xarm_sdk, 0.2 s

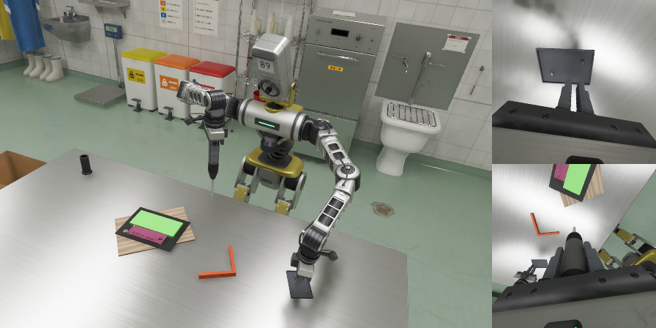R 480 -44 367, 0 0 -100, -72 -69 0, 38. L 561 361 53, -2 -8 -100, 95 31 -5, 10. Base. Camera 1355 479 986, -77 -35 -53, -46 89 9
right.set_servo_cartesian([480.4, -44.3, 366.6, -180.0, 0.0, -46.3])
right.set_gripper_position(291)
left.set_servo_cartesian([561.3, 361.5, 53.5, -177.2, 4.2, 108.5])
left.set_gripper_position(77)
base.move(0.0, 0.0, 0.0)

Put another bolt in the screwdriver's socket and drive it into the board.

right.set_servo_cartesian([480.1, -44.4, 368.1, -179.9, 0.0, -46.3])
right.set_gripper_position(214)
left.set_servo_cartesian([563.9, 379.8, 40.5, -179.5, 1.1, 118.4])
base.move(0.0, 0.1, 0.0)
